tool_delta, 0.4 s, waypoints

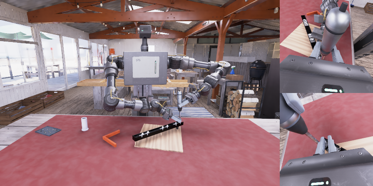R 281 453 1016, 86 47 -21, -23 0 -97, 11. L 287 350 1057, -85 53 -8, -3 10 99, 35. Base. Camera 527, 0 24 97, 100 0 0

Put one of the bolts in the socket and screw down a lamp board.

R494500502500498499500 L496492496497502495465 B500500500
